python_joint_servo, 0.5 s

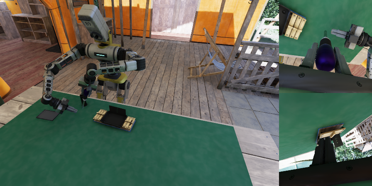R joints 70 29 -93 61 -42 69 89, 476 -57 86, -30 75 -59, -95 -29 12, 2. L joints 105 37 -99 95 -66 69 72, 468 72 272, 2 -39 -92, 30 -88 38, 35. Torso joints 411. Base. Camera 1111 638 852, -78 -23 -59, -30 95 2
right.servo_j([1.218, 0.503, -1.629, 1.058, -0.728, 1.202, 1.548])
right.gripper.move(0.002)
left.servo_j([1.828, 0.647, -1.726, 1.665, -1.154, 1.205, 1.263])
left.gripper.move(0.035)
torso.move(0.411)
base.move(0.000, 0.000, 0.000)

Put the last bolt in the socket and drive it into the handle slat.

right.servo_j([1.223, 0.507, -1.629, 1.066, -0.728, 1.201, 1.554])
right.gripper.move(0.000)
left.servo_j([1.786, 0.529, -1.766, 1.637, -1.192, 1.088, 1.327])
left.gripper.move(0.000)
torso.move(0.408)
